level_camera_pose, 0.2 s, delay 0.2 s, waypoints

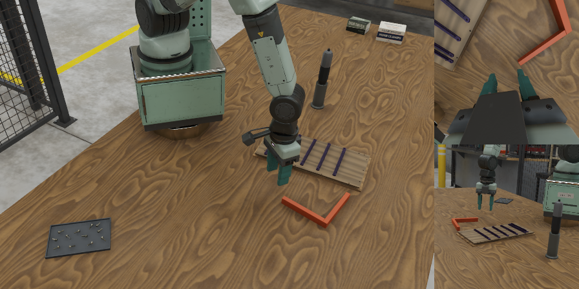R 164 733 752, 0 100 0, 38 0 -92, 46. Camera 809, 1 65 76, 100 -1 0
R541683438500600500538500408046

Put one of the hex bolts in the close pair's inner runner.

R521681433500600500510500400094
